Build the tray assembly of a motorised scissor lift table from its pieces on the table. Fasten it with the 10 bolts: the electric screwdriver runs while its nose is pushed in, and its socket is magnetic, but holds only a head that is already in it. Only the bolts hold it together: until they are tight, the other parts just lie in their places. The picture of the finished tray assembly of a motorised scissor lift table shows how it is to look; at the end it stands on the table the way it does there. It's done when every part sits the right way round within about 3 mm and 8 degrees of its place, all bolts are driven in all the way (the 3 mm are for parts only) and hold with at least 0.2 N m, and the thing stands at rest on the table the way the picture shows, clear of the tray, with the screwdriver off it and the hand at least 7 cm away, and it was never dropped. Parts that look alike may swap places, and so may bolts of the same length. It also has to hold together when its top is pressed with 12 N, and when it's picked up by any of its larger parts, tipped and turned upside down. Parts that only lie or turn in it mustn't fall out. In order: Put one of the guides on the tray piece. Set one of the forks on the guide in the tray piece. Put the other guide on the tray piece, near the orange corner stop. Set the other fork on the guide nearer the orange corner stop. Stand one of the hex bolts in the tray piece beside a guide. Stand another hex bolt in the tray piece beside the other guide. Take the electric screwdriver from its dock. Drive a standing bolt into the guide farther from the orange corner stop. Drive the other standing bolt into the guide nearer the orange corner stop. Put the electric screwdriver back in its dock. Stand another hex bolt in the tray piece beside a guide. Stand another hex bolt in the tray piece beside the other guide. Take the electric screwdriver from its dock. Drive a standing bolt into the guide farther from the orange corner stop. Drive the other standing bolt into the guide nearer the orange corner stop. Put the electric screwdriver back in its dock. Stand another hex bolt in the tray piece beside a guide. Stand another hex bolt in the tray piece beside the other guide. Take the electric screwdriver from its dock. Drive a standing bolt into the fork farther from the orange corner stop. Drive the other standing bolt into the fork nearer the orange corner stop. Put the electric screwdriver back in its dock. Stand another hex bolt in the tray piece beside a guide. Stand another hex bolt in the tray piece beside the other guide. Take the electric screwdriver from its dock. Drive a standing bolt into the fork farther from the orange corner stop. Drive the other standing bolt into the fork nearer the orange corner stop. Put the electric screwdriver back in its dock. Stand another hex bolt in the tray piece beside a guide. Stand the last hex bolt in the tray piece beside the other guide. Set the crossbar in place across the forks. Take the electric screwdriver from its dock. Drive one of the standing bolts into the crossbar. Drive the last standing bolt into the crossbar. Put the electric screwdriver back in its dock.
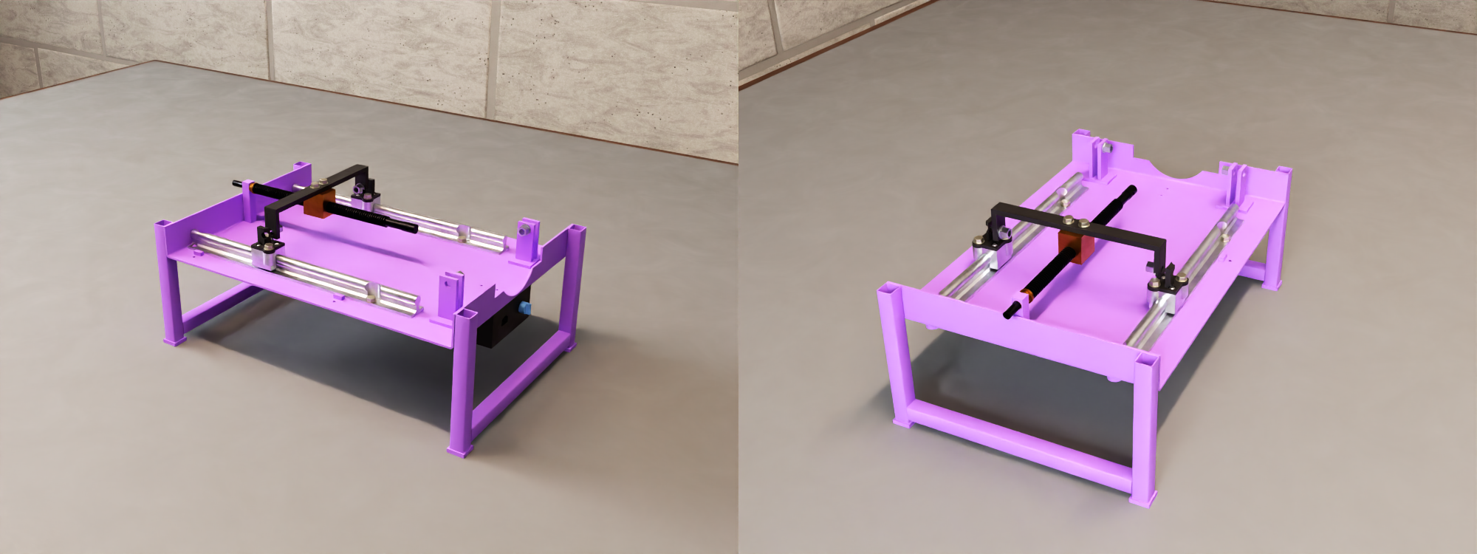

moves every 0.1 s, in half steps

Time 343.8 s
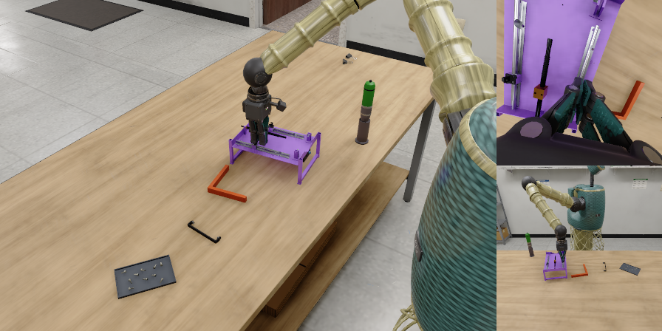C538 R505709554500600500453500412002e603583565

R504502499
R503504497
R500504497
R500504497
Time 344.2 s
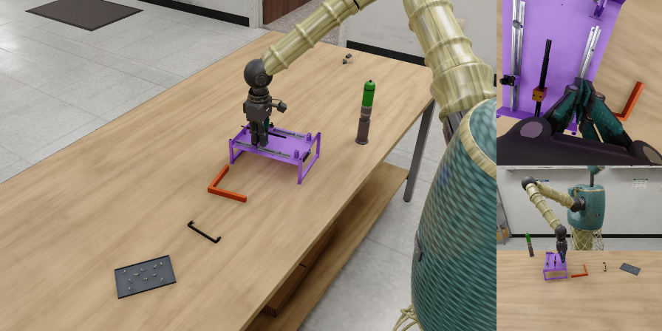C538 R505710554500600500453500412002e603583565

R500506497
hold
R500498500
hold
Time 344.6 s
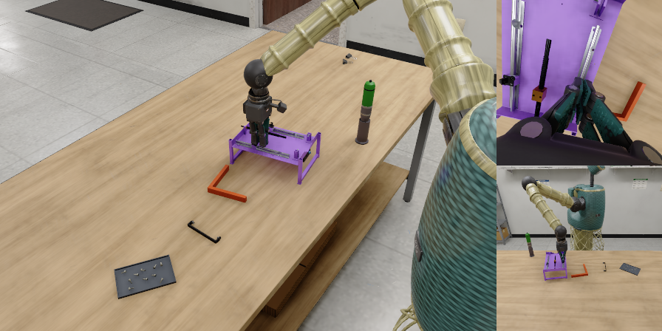C538 R505710554500600500453500412002e603583565

R501500499
hold
hold
hold
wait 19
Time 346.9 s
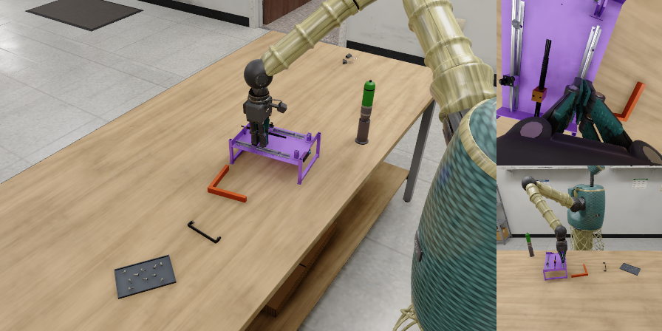C538 R505710554500600500453500412002e603583565

R500498497500500500518
hold
hold
R500500500
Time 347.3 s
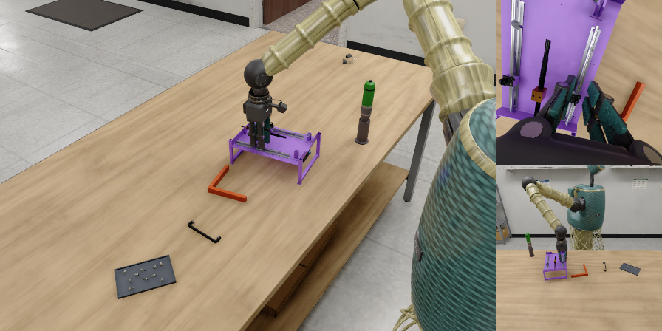C538 R505710554500600500453500412024e603583565

hold
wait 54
R501496499
R501492499
R500484500
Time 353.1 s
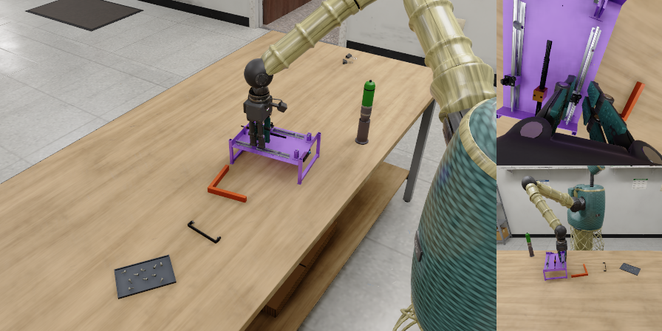C538 R506709554500600500453500412024e603583565

R499478499
R497472497
R497466494500500500505
R496464487
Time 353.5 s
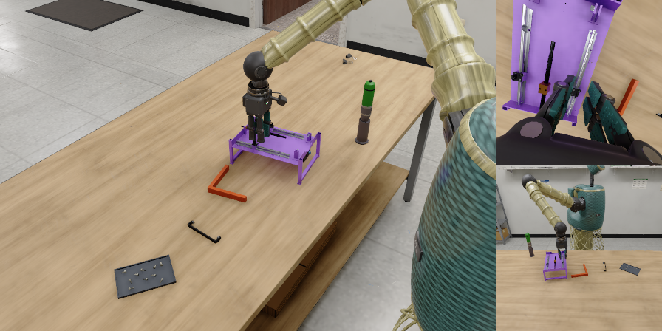C538 R505703553500600500453500412029e605580563

R491462479500504500503e499482490
R481466471501506499500
R472474463500508500506
R466484450500510500500
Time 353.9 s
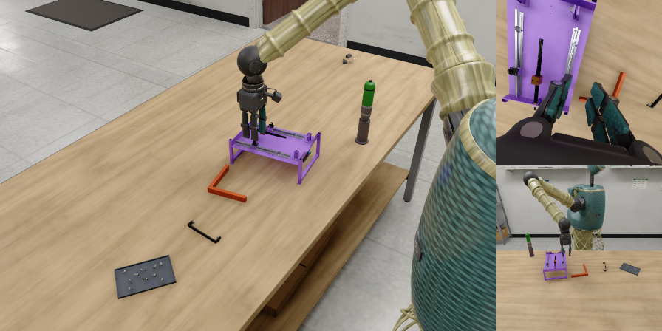C538 R500696546500600500449500414035e602575560

R462492437500510500507e445480475
R453500428500512500500
R446506424500516500505
R442508422499516501500
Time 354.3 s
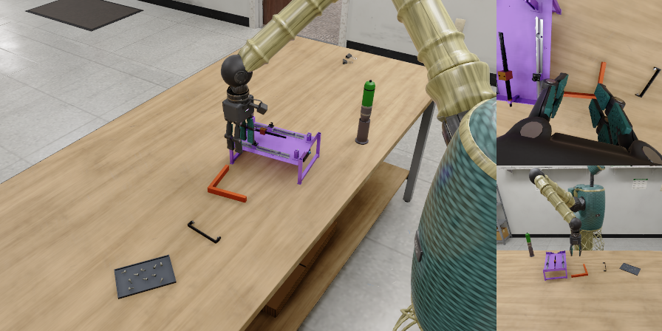C538 R491697533501600501441501419049e586570553

R442510422499514501506e419490462
R444512424499514501500
R446514421499516501506
R445512423499516501500
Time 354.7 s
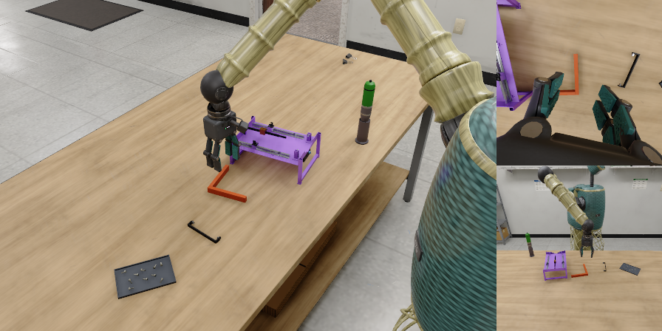C538 R477700514501600500431501428062e568567543

R444510424499516501506
R445514423499516501500e427500448
R445518420500514500505
R444520421501514501500
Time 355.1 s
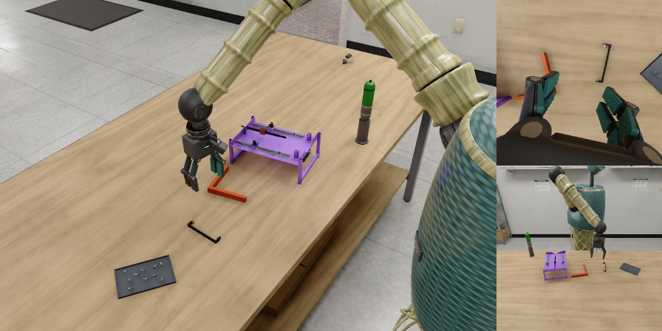C538 R464704496501600500423501436076e550566530

R441518418500516503506
R445516420499516501500
R448516423499516501506e440516444
R449518424499516501500
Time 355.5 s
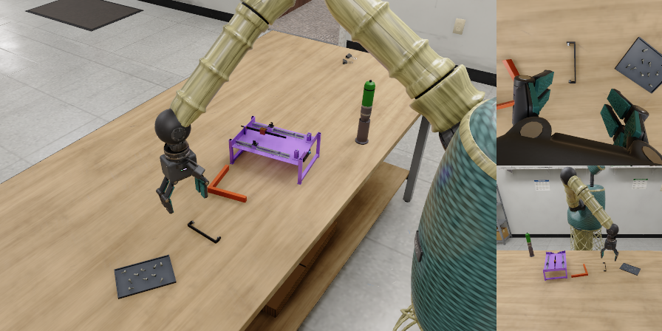C538 R453707481501600500417501445091e534569516

R449516424499514501505
R445514423500514503500
R444514421501516501505
R444518421500516500500
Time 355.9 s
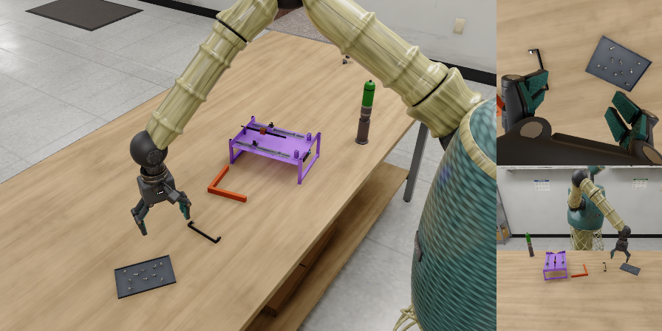C538 R440711464501600500411501455104e522573501

R445526425499514501504
R453526434499512501500
R463520444500512503500
R470514454500510503503
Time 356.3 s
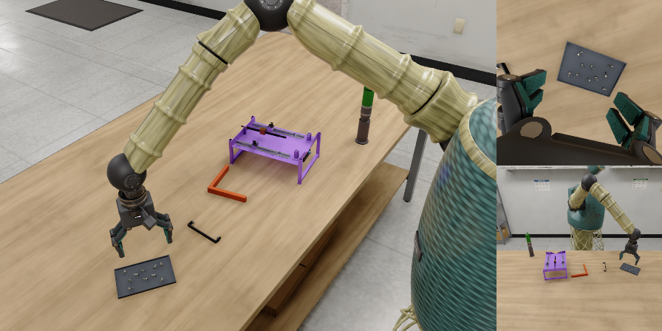C538 R430716449501600500406501465108e512579487

R475512463500506500504
R482508473500504500500
R489504483499504501500
R495500489
